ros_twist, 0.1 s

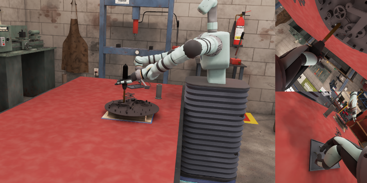R 545 -263 18, 0 0 -100, -23 97 0, 2, tips 14 28 90, 15 51 92, 5 36 62. L 564 428 171, 75 63 -18, -58 77 28, 0, tips 14 -58 96, 18 -62 105, 4 -31 100. Base. Camera 215 1853 501, 16 -96 -25, -98 -17 5

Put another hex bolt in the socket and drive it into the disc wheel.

right_twist: {linear: {x: 0.000, y: 0.000, z: 0.000}, angular: {x: 0.00, y: 0.00, z: 0.00}}
right_gripper: {position: 0.003}
right_thumb: {thumb_x: 0.000, thumb_y: 0.000, thumb_z: 0.000}
right_index: {index_x: 0.000, index_y: 0.000, index_z: 0.000}
right_middle: {middle_x: 0.000, middle_y: 0.000, middle_z: 0.000}
left_twist: {linear: {x: 0.005, y: 0.002, z: 0.003}, angular: {x: 0.00, y: 0.00, z: 0.00}}
left_gripper: {position: 0.000}
left_thumb: {thumb_x: 0.000, thumb_y: 0.000, thumb_z: 0.000}
left_index: {index_x: 0.000, index_y: 0.000, index_z: 0.000}
left_middle: {middle_x: 0.000, middle_y: 0.000, middle_z: 0.000}
cmd_vel: {linear: {x: 0.000, y: 0.000}, angular: {z: 0.00}}
